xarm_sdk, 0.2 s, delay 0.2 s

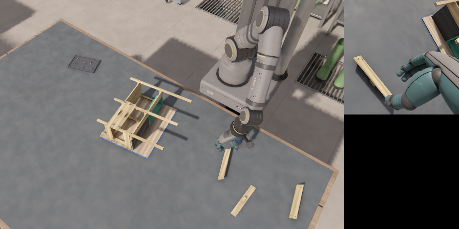R 364 161 106, -12 29 -95, 41 -85 -32, 38, tips 12 14 104, 17 65 105, 4 64 105. Base. Camera 980 308 1138, -49 -33 -81, -58 82 1
arm.set_servo_cartesian([364.2, 160.8, 105.8, -161.4, -0.9, 25.4])
arm.set_gripper_position(401)
arm.move_thumb(12.3, 14.0, 104.4)
arm.move_index(17.5, 64.7, 105.5)
arm.move_middle(3.6, 64.4, 105.3)
base.move(0.0, 0.0, 0.0)

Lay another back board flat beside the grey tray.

arm.set_servo_cartesian([347.9, 134.1, 110.8, -160.0, 0.0, 17.0])
arm.set_gripper_position(404)
arm.move_thumb(12.4, 13.5, 104.4)
arm.move_index(17.5, 65.5, 105.9)
arm.move_middle(3.6, 65.4, 105.5)
